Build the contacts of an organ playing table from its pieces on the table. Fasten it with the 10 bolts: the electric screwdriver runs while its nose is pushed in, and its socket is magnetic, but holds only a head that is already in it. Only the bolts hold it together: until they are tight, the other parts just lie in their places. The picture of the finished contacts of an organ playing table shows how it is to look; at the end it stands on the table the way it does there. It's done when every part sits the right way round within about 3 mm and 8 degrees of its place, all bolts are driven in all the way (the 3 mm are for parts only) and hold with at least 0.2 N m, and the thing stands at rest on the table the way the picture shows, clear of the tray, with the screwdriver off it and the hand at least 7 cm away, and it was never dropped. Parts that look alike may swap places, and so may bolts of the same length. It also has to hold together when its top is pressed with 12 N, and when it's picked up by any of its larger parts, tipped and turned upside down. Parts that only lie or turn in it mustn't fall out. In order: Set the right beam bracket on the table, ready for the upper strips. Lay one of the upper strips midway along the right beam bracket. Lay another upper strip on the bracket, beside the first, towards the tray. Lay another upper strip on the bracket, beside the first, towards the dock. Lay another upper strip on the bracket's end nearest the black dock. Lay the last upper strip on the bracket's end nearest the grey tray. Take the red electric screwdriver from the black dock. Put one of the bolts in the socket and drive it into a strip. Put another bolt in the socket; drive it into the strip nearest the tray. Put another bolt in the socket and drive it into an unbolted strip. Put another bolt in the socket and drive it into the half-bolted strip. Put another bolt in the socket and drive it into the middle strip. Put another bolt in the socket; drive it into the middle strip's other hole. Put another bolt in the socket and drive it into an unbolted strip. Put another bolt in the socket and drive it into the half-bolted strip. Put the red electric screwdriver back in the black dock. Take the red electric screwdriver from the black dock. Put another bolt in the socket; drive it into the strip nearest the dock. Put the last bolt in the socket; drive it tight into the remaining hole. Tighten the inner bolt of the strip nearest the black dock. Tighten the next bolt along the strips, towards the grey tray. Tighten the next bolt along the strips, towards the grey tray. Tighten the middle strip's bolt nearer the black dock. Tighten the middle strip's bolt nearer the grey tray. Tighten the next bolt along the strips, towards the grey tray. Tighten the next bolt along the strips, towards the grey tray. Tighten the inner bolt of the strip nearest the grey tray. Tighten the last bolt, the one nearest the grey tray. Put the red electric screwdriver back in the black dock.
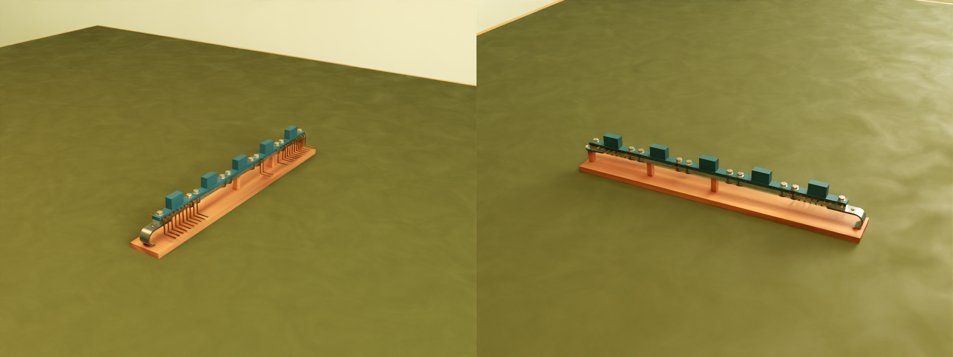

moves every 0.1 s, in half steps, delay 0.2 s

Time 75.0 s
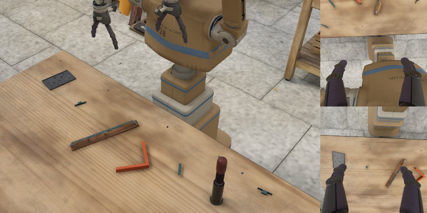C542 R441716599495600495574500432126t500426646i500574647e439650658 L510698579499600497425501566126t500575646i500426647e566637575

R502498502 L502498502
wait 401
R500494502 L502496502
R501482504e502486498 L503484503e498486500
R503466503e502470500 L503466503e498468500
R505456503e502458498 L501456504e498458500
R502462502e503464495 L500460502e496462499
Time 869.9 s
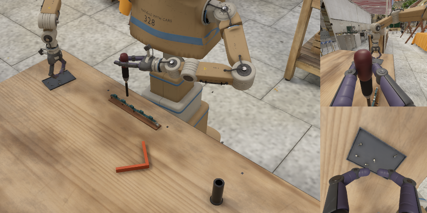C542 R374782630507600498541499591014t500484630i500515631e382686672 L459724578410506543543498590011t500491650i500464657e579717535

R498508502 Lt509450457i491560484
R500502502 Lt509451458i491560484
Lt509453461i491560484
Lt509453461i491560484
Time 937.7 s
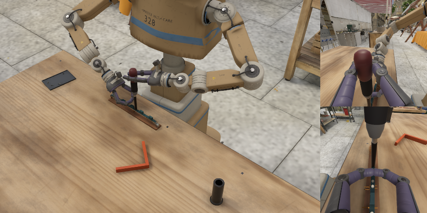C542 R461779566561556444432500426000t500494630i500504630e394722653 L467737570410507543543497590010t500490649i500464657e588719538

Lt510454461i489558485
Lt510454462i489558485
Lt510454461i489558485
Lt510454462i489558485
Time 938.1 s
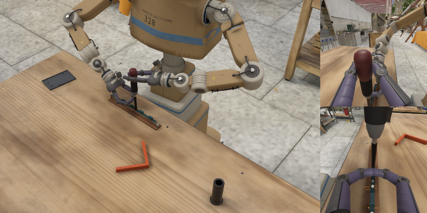C542 R461779566561556444432500426000t500494630i500504630e394722653 L467737570410507543543497590010t500490649i500464657e588719538

Lt510454461i489558485
Lt510454462i489557486
Lt510454461i489557486
Lt510454462i489557486
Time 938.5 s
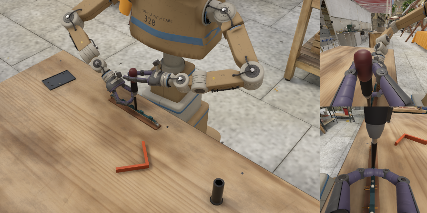C542 R461779566561556444432500426000t500494630i500504630e394722653 L467737570410507543543497590010t500490649i500464657e588719538

Lt510454462i489558486
Lt510454462i489558486
Lt510452458i489558485
Lt510453460i489559485
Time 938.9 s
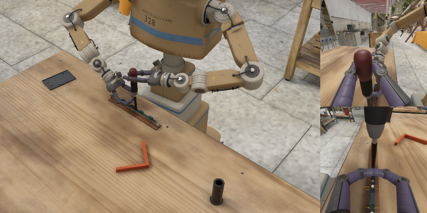C542 R461779566561556444432500426000t500494630i500504630e394722653 L467737570410507543543497590011t500490649i500463657e588719538

Lt510454461i489559485
Lt510455462i489558485
Lt510454462i489558485
L506502499502500502500t510455462i489558485
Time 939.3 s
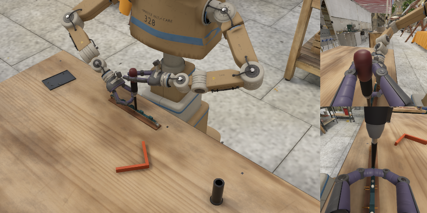C542 R461779566561556444432500426000t500494630i500504630e394722653 L467737570410507543543497590010t500490649i500464657e588719538

L512500491508500507500t510454462i489558485
L523498481513500514500t510451457i489558485
L535500470521500520500t510454461i489558485
L543506462524500526500t510452458i489558486
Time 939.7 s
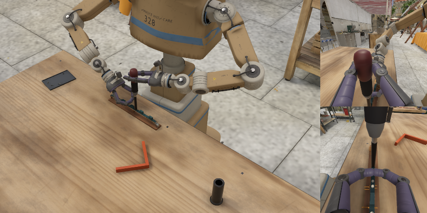C542 R461779566561556444432500426000t500494630i500504630e394722653 L468737569410504543543496590010t500490649i500464657e589720539

L547510459527500529500t510452459i489558486
L547514459527500529500t510452458i489558486
L543516464524500528500t510452458i489559485
L530510477516500519500t510452459i489560485
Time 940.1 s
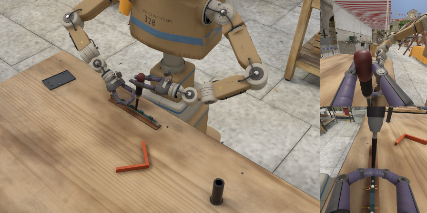C542 R461779566561556444432500426000t500494630i500504630e394722653 L477736561411482542545490589011t500490649i500462657e594725544

L513494493506500507500t510454461i489560485
L490476510494500493500t510452458i489559485
L469462527484500481500t510454461i489559485
L458462542476500474500t510455462i489559485e493448465
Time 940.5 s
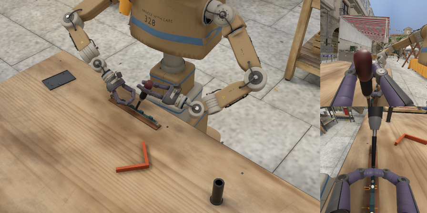C542 R461779566561556444432500426000t500494630i500504630e394722653 L483738556415466540546485587010t500490649i500463657e595731548

L453466549474500473500t510454462i489559485
L451470549473500471500t510455462i489559485
L451478549473500471500t510454462i489560484
L461486539477500476500t510452458i489560484
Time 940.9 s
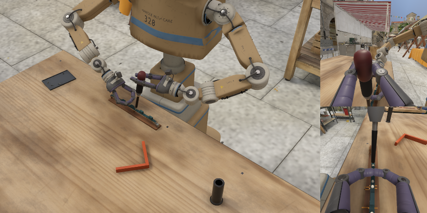C542 R461779566561556444432500426000t500494630i500504630e394722653 L475732563411486543544490589010t500490649i500463657e594722542

L482492522487500486500t510453460i489560484
Lt510454461i489559484
Lt510454462i489559484
L500496502t510454462i489559484
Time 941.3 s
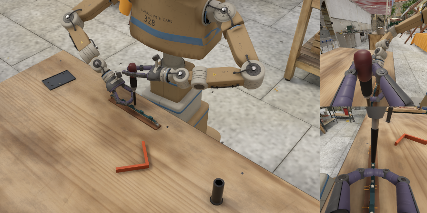C542 R461779566561556444432500426000t500494630i500504630e394722653 L467730570410506544543496590010t500490649i500464657e588717537

L498496502498500500500t510454462i489558485
Lt510452459i489558485
L500496502t510451458i489558485
Lt510454461i489558485
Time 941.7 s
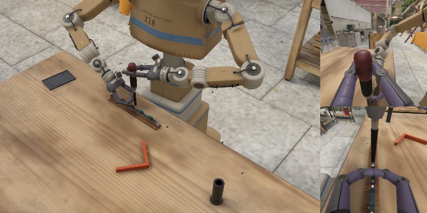C542 R461779566561556444432500426000t500494630i500504630e394722653 L467730570410507543543497590010t500491649i500464657e588717537

Lt510452459i489558485
Lt510453460i489558485
Lt510455462i489558485
Lt510454462i489558485
Lt510455462i489558485
Lt510454462i489558485
Lt510454462i489558485
Lt510454462i489558485
Lt511451458i489558485
Lt510453461i489558485
Lt510454462i489558485
Lt510451458i489558485
Lt510453461i489558485
Lt510452458i489558485
Lt510452459i489558485
Lt510454462i489558485
Lt510454461i489558485
Lt511452458i489558486
Lt510454461i489558486
Lt510454461i489558486
Lt510452459i489560485
Lt510455462i489560485
Lt510453460i489560485
Lt511452458i489560485
Lt510453460i489560484
Lt511451457i489560484
Lt510454461i489560484
Lt510453460i489559484
Lt510453460i489559484
Lt511451457i489559484
Lt510454462i489559484
Lt510452459i489558485
Lt511452458i489558485
Lt510452460i489558485
Lt510454461i489558485
Lt510454462i489558485
Lt510452459i489558485
Lt510452458i489558485
Lt510454461i489558485
Lt510453460i489558485
Lt510452459i489558485
Lt510453460i489558485
Lt510452459i489558485
Lt510454462i489558485
Lt511452458i489558485
Lt510452459i489558485
Lt510454462i489558485
Lt510454462i489558485
Lt511452459i489558485
Lt511452459i489558485
Lt510454462i489558485
Lt511452458i489557485
Lt510453461i489557486
Lt510454462i489557486
Lt510454462i489557486
Lt510452459i489558486
Lt510453460i489558485
Lt511452458i489559485
Lt510453460i489559485
Lt510454461i489558485
Lt510454461i489558485
Lt511452459i489558485
Lt510454462i489558485
Lt510453460i489558485
Lt511451457i489558485
Lt510452459i489558485
Lt510454462i489558485
R498496502 Lt510454462i489558485
R492490510t500500499i500499499 L500490502t511452459i489558485
R479484519499498504500t500494500i500506500 L501482504t510454461i489558485
R457480530495492515500t500491501i500510501e474462522 L501472504t511451458i489558485
R438478538493486524500t500492501i500510501 L501468504t510453461i489558485
